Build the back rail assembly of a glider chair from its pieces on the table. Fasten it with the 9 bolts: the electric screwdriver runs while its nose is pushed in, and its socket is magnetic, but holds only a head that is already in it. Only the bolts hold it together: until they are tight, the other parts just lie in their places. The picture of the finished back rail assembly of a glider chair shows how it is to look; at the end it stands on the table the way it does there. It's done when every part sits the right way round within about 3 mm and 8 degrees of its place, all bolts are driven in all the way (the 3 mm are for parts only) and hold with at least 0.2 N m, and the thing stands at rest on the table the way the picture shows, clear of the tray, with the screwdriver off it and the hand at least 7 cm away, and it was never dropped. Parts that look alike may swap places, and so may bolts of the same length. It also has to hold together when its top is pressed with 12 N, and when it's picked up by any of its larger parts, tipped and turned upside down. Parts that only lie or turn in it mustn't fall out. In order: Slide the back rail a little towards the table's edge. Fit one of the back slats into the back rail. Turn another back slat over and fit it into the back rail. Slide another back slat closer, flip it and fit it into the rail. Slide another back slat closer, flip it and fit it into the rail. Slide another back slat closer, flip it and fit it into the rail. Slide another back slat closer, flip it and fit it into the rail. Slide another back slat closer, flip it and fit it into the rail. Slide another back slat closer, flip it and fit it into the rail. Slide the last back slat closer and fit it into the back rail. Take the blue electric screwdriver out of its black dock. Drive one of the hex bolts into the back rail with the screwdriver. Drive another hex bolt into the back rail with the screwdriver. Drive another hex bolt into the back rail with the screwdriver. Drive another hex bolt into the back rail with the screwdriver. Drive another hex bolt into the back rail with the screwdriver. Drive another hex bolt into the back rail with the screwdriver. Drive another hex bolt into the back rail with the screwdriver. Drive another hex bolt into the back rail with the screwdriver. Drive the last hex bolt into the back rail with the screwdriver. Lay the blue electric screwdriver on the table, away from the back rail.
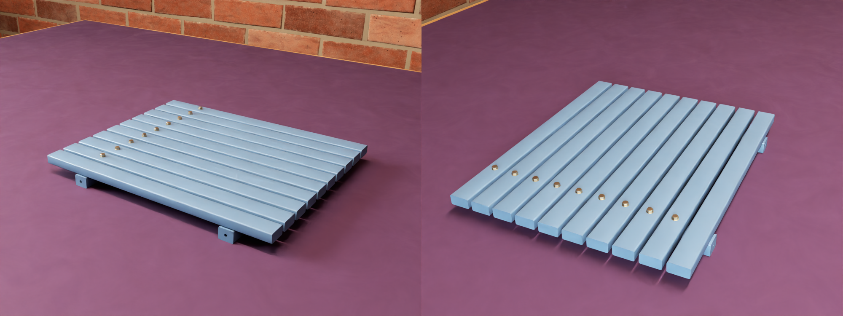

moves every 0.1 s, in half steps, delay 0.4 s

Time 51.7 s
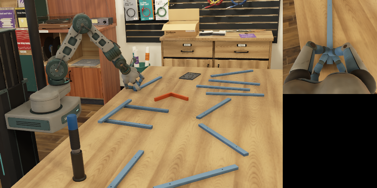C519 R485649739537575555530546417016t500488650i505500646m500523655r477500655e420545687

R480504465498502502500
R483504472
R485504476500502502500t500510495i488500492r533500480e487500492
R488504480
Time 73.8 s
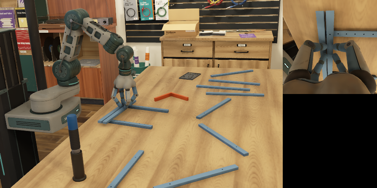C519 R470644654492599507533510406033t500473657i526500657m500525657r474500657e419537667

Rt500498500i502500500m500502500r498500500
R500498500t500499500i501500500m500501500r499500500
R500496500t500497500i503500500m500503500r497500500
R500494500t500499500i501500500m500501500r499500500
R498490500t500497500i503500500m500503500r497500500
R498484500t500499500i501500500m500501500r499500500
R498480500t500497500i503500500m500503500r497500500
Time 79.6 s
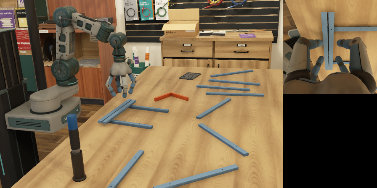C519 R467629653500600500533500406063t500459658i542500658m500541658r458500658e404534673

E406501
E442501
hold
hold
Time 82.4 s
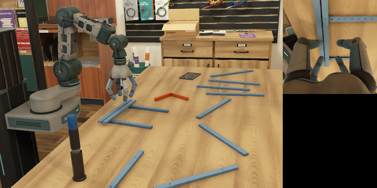C519 R469630641500600500533500406063t500459658i541500658m500541658r458500658e408534669

R509506395
R511506394
R511506394i499500500m500499500r501500500e537520438
R509508395499498499500
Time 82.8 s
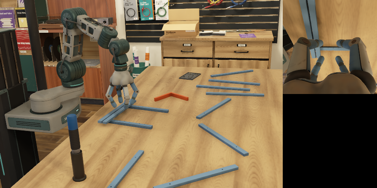C519 R471631619500600500534500406063t500459658i541500658m500541658r459500658e417535659

R509508398
R512508395
R512508395t500501500r501500500
R511508394499498499500
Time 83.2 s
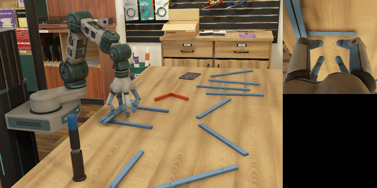C519 R473633597500600501535501406062t500460658i541500658m500541658r459500658e426538645

R509508393
R509508395
R509506395i499500500m500499500
R509508395499498499500
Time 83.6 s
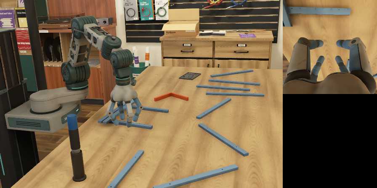C519 R475634575500600501536501407061t500460658i540500658m500540658r460500658e433543630

R509510395
R509508395e518548415
R509506401t500501500m500499500r501500500
R509506412499498499500
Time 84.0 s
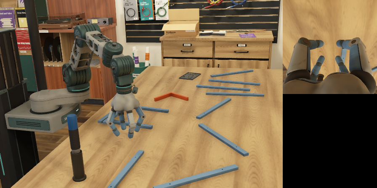C519 R477636552500600501537501407060t500461658i540500658m500540658r461500658e438549612

R506506427
R506504441
R506506455
R504508468
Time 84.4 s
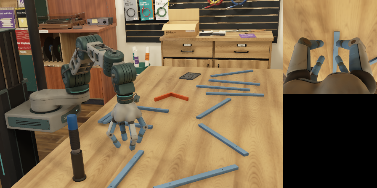C519 R479637531500600501538501407059t500461658i539500658m500539658r461500658e442559593

R503510480
R501512490
R500512494
R500508497
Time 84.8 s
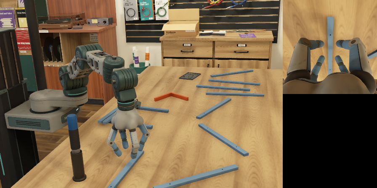C519 R480639519500600501538501408058t500462658i539500658m500539658r461500658e443566581

R500504500
hold
R500500500
hold
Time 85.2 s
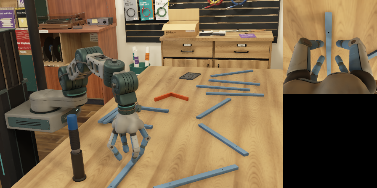C519 R481641517500600500538500408058t500462658i539500658m500539658r461500658e443568578

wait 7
R499504501
R497514500
R494522500
R493528499
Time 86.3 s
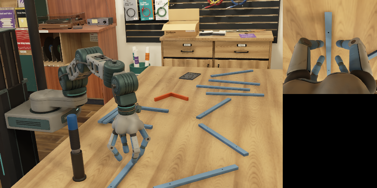C519 R481641517501600500538500408058t500462658i539500658m500539658r461500658e443568578

R494528500
R497526500
R499520501
R500514500
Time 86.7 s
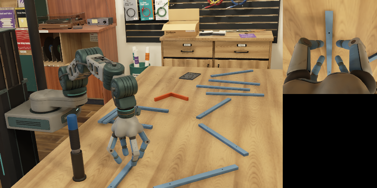C519 R480645517500600500538500408058t500462658i539500658m500539658r461500658e443569578

R501510501
R501508501
R500504500
hold
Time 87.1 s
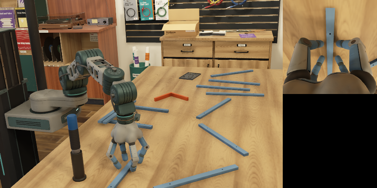C519 R479650517500600500538500408058t500462658i539500658m500539658r461500658e443570578

hold
hold
Ri499500500
hold
hold
R500498500
R500494500
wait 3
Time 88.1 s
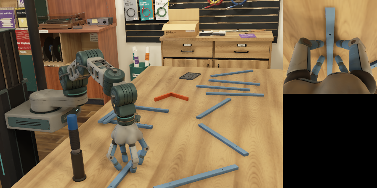C519 R479651517500600500538500408058t500462658i539500658m500538658r462500658e444571578

Rt500505500i494500500m500495500r505500500
hold
Rt500505500m500495500r505500500
Rt500505500i494500500m500495500r505500500
Rt500505500i494500500m500495500r505500500
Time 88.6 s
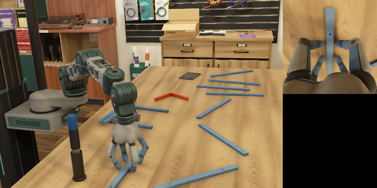C519 R479650517500600500538500408058t500462658i538500658m500539658r461500658e444570578

Rt500505500m500495500r505500500
Rt500505500i494500500m500495500r505500500
Rt500505500i494500500m500495500r505500500
Rt500505500i494500500m500495500r505500500
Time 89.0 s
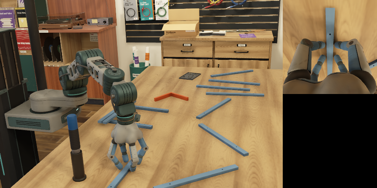C519 R479650517501600500538500408047t500467658i532500658m500533658r467500658e444570578

Rt500505500i499500500m500495500r505500500
Rt500500499i500500499m500495500r501500500
Rt500505497i491500496m500494497r506500497
Rt500506497i488500495m500492496r508500496
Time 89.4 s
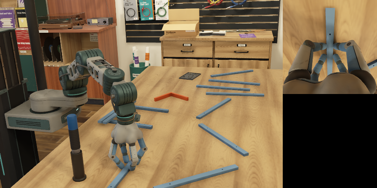C519 R479650517501600500538500408035t500474658i526500658m500527658r473500658e444570578

Ri489500496
R500502500t500504499i492500497
hold
Rt500503499i493500497m500495498r506500498
Rt500504498i492500496m500494497r507500497
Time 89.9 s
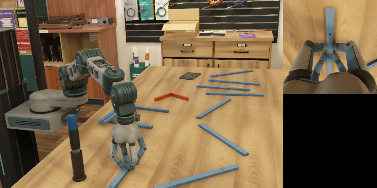C519 R479650517501600500538500408027t500477657i523500657m500524657r476500657e444570578

Rt500505498i491500496m500493497r508500497
Ri489500495m500492496r509500496
Rt500506498i488500495m500491496r510500496
Rt500507497i487500494m500490495r512500495
Rt500508496i486500493m500488494r513500494
Rt500509496i485500493m500487494r514500494
Ri484500492r514500493
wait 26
R500500500
R500494500
R500484500
R500474500
R500462500e499494504
R500454503
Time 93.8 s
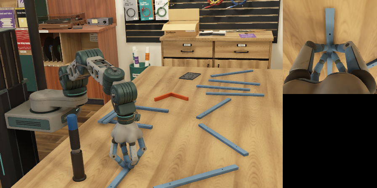C519 R480649517501600500538500408022t500479656i520500656m500520656r479500656e444570578

R500456517499498501500
R498468538499496501500
R500480562500492500500
R498492581501488501500
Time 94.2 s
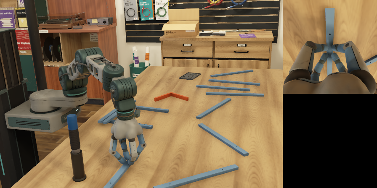C519 R479645517501600500538500408022t500479656i520500656m500520656r479500656e443569579

R498498595501486501500
R498500603501484501500
R498498606500484500500
R498498606500484500500
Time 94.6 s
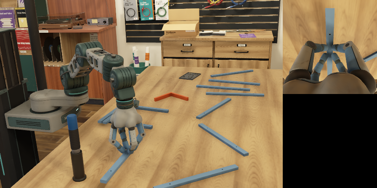C519 R479638524501600500541499409022t500479656i520500656m500520656r479500656e443563586

R498498606501484501500
R496500605500484503500m500487493
R496502605500484503500e482478582
R496500607501484501500
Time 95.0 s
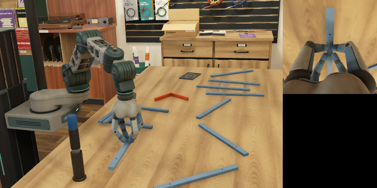C519 R479638545501600500551499414022t500479656i520500656m500520656r479500656e441553604

R496500607501484501500
R498498606501484501500
R498500606501484501500
R496500605500484500500
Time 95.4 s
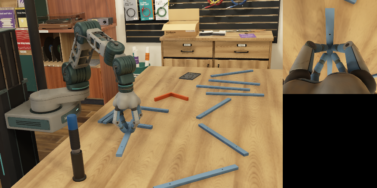C519 R478638568500600499561499421022t500479656i520500656m500520656r479500656e437546621

R498500603500484500500
R499500605501484501500
R499500605501484501500
R499500607501484501500
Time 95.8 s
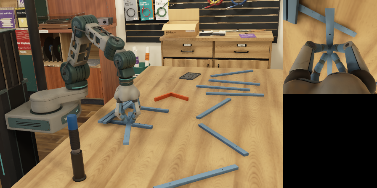C519 R478638590500600500570500429021t500479656i520500656m500520656r479500656e432542637

R499500607500484500500
R498500606500486500500
R495500603501484501500
R495502603501484501500r514500493
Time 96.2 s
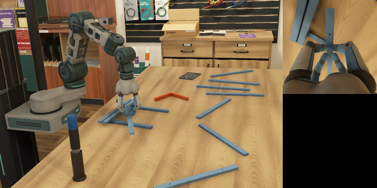C519 R477638612500600500578500437021t500479656i520500656m500520656r479500656e426538651

R498502603500484500500
R499500605501484499500
R498500606503484500500e480502542
R498500606501484501500
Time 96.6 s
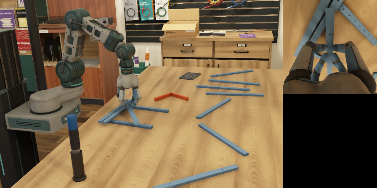C519 R477638635500600500584500446021t500479656i520500656m500520656r479500656e420537662

R496500607500484500500
R498500606500484500500
R498500606501484499500
R498500606501484499500
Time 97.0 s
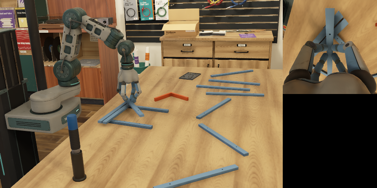C519 R476638657500600500590500456021t500479656i520500656m500520656r479500656e416536670

R498498606500484500500
R499498605500484500500
R498500606501484499500
R496500605501482499500
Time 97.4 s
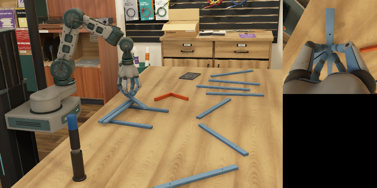C519 R475639679500600500594500467021t500480656i520500656m500520655r479500656e413537678

R496498605500482500500
R498500606500484500500
R496502607503484500500e508524548
R496500605503484500500
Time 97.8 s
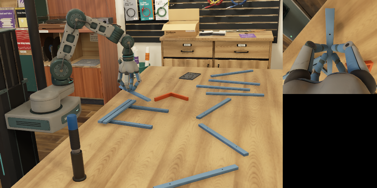C519 R475639702500600500598500478021t500480656i520500656m500520655r479500656e414539686

R496500605501484499500
R498500606501484499500
R498498606501484499500
R498498603501484499500
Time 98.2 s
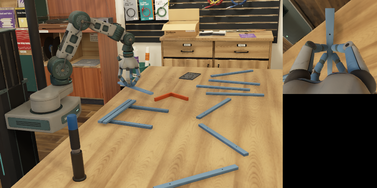C519 R475639724500600500600500491021t500480656i520500656m500520655r479500656e416543695

R499500602500484500500
R498502600500486500500
R496502590501486499500
R497504576501488499500
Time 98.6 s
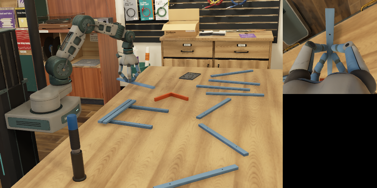C519 R474639747500600500600500502021t500480656i520500656m500520655r479500656e420549706

R498510558503492500500
R501520541503494500500
R501524524
R501526513501498499500
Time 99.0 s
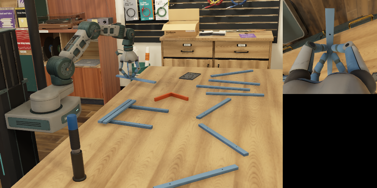C519 R473639768500600499599500513021t500480656i520500656m500520655r479500656e424559717

R500522506
R500516503
R500512500
R500508497
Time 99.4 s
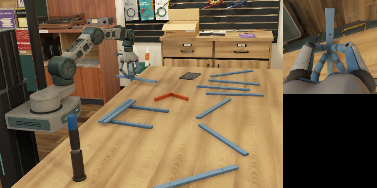C519 R473642777500600500598500518021t500480656i520500656m500520655r479500656e427567723

R499504499
hold
R500500500
hold
